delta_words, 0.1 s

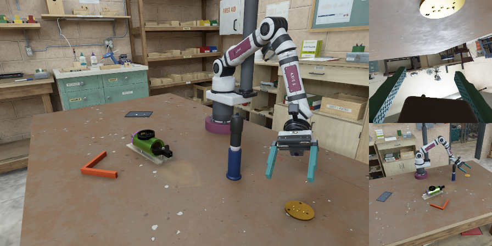R 236 305 448, -45 35 -82, 80 -25 -55, 80. Camera 408, -1 35 94, 100 3 0

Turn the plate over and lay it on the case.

R right 33 down 28 away 13 tipaway 7 ccw 10 tipleft 7
